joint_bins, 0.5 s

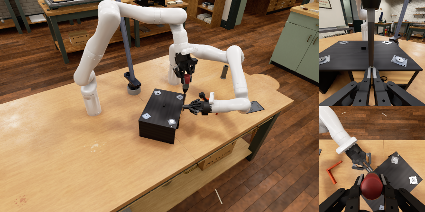R joints 39 32 -36 69 40 78 105, 445 101 333, 39 0 -92, 1 -100 0, 36. L joints -16 78 -47 61 -12 98 124, 464 116 142, -73 -63 -28, -65 76 0, 3. Camera 1112 -519 932, -62 42 -66, 54 84 2

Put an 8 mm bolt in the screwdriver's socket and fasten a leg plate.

128 129 129 134 129 122 125 77 128 129 128 127 128 128 128 7
